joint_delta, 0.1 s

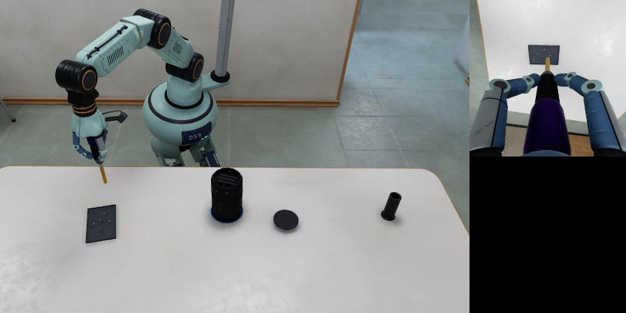R joints 56 33 54 8 87 -6, 346 -480 324, -1 -1 -100, 65 -76 0, 22, tips 0 -20 145, 16 10 146, -15 9 145. Torso joints 205. Base. Camera 1303 -636 1109, -62 41 -66, 54 84 1

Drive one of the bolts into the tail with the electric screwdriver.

R499497502499500501501t501530481i462478467m537480468 B486477500
